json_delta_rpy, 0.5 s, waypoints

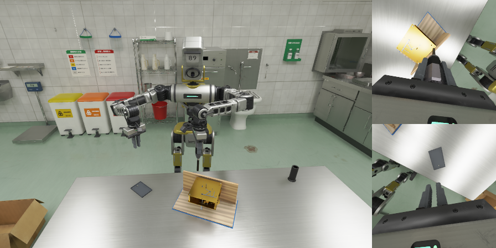R 431 -298 1053, -1 0 -100, 77 -64 0, 12. L 501 48 1087, -1 -2 -100, -97 -23 1, 33. Base. Camera 1348 49 1650, -89 -7 -44, -7 100 0

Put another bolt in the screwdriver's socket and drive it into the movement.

{"right": {"position": {"x": -0.1, "y": 0.1, "z": 0.2}}, "left": {"position": {"x": -4.6, "y": -2.4, "z": -14.4}, "rotation": {"roll": 0.5, "pitch": -0.2, "yaw": 0.0}, "grip": 0.21}, "base": {"forward": 0.0, "left": -0.1, "turn_left": 0.0}}
